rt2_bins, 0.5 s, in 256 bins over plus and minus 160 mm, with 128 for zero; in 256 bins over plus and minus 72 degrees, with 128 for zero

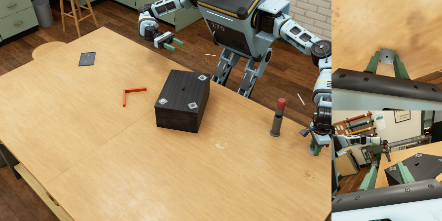R 434 -67 251, 0 100 0, 100 0 0, 53. L 400 733 12, 0 0 -100, -69 -73 0, 36. Base. Camera 1552 1035 1210, -50 -55 -67, -70 71 -6

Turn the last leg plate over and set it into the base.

0 128 148 126 132 164 130 139 137 119 157 123 128 125 195 128 128 128
